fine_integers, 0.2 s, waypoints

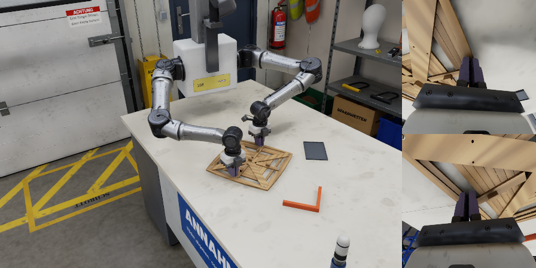R 601 -110 27, 0 0 -100, -16 99 0, 5. L 436 102 27, 0 0 -100, -16 99 0, 5. Base. Camera 1651 -568 896, -82 26 -51, 33 94 -6
60069,-11014,2700,2499,-31280,1,500,43614,10214,2689,-2465,31308,0,548,0,0,0

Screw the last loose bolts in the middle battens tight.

60051,-10483,2700,-2834,-31252,-9,605,43600,10751,2689,2872,31273,-3,596,1,1,-1
